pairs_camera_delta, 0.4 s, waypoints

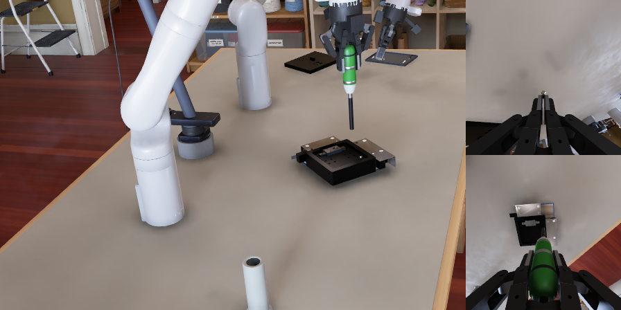R 272 -221 1687, 12 90 42, 94 -24 25, 31. L 468 -327 2269, -30 94 15, -3 15 -99, 2. Camera 851, -12 -89 -44

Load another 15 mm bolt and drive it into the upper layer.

R: position x=-10 y=-17 z=+29 grip=-30 | L: position x=-17 y=+31 z=-60 rotation rx=-9.8 ry=+21.8 rz=+8.8 grip=-1
